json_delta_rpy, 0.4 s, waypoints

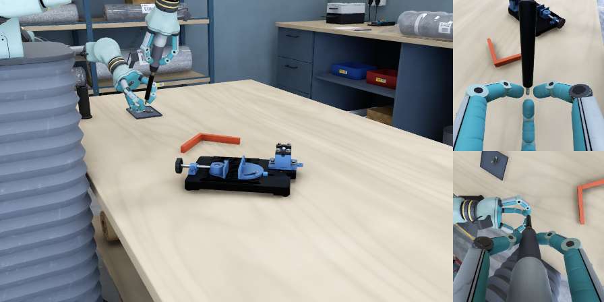R 452 86 254, -12 40 -91, -9 -92 -39, 21, tips 0 -19 145, 15 11 145, -15 8 145. L 433 148 107, 25 -76 -60, -72 -56 40, 16, tips 0 17 133, 14 -8 133, -13 -8 132. Base. Camera 49 -1140 438, 43 84 -34, 89 -46 -1

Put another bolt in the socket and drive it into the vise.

{"right": {"position": {"x": 1.7, "y": -5.4, "z": 12.0}, "grip": 0.05, "thumb": {"thumb_x": 1.0, "thumb_y": 24.1, "thumb_z": -13.0}, "index": {"index_x": -29.2, "index_y": -21.7, "index_z": -23.0}, "middle": {"middle_x": 28.9, "middle_y": -15.4, "middle_z": -21.3}}, "left": {"position": {"x": 0.5, "y": -0.2, "z": -0.3}, "rotation": {"roll": 0.0, "pitch": 0.1, "yaw": 0.1}, "grip": 0.12, "thumb": {"thumb_x": 0.0, "thumb_y": 0.4, "thumb_z": -0.1}, "index": {"index_x": 0.0, "index_y": 0.0, "index_z": -1.0}, "middle": {"middle_x": -1.1, "middle_y": -0.5, "middle_z": 0.3}}, "base": {"forward": 0.0, "left": 0.3, "turn_left": 0.0}}
